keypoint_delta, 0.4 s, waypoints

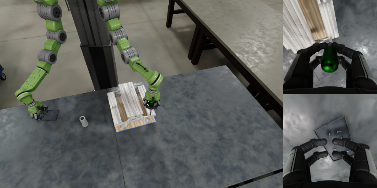R -756 1115 673, 5 100 -2, 34 0 94, 11, tips 19 -14 131, 18 14 131, -18 13 131, -18 -13 131. L 69 925 637, -4 100 -2, 100 4 0, 8, tips 20 11 142, 18 -13 143, -18 -10 142, -18 13 143. Base. Camera 1909, 0 78 62, 100 0 0

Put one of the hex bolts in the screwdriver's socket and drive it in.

R501500500498500495501500504t500500500i500500500m500500500r500500500 L500500501491499500508499500t498485492i500528485m500524485r500472484 B500500500
